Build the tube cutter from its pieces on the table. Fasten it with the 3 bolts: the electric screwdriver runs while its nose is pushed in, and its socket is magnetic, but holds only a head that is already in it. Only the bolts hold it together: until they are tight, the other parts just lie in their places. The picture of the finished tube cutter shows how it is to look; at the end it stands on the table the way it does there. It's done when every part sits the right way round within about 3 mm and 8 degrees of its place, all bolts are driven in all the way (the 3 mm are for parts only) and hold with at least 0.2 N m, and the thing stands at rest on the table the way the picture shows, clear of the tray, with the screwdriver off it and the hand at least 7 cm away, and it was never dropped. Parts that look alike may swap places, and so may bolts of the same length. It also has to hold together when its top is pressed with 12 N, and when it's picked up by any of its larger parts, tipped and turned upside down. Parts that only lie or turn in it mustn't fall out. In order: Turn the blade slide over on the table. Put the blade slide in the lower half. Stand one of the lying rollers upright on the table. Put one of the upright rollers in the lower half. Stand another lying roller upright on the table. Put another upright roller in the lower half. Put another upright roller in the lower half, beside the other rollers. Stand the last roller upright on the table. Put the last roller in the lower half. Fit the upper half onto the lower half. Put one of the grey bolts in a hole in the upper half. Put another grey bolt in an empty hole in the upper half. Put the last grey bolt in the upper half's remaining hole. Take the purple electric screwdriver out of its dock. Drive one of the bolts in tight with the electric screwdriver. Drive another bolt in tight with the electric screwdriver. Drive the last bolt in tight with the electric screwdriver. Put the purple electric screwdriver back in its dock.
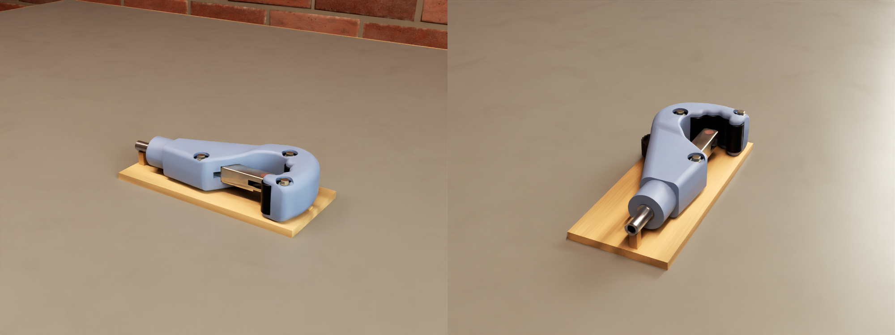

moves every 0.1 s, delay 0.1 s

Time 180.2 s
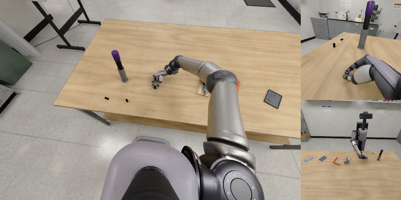C565 R507639340479575437405500532001t513531605i513551606m506538553r491536547e560573300 E508564

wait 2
Rt500505498i500495498
Rt500501500i500499500
Rt500498500i500502500
Rt500497500i500503500
Rt500496500i500504500
Rt500492499i500506499m500500502r500499502
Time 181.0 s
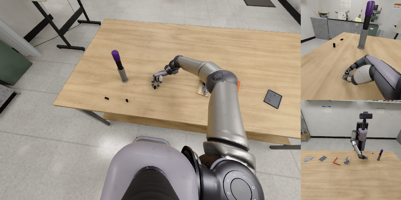C565 R507639340479575437405500532005t513528605i513554606m506538553r491536547e560573300 E508564

Ri500504499m500498504r500499504
Rm500498506r500498505
Ri499500500m500499506r500499505
Rm500501505r500499504
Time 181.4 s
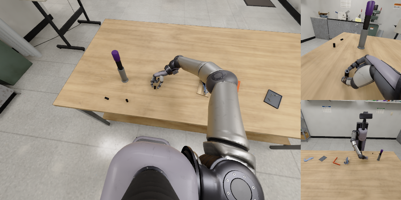C565 R507639340479575437405500532013t513521604i513559605m506536558r492534551e560573300 E508564

Ri500499500m500500502r500500503
Rm500500502
Rm500500502
hold
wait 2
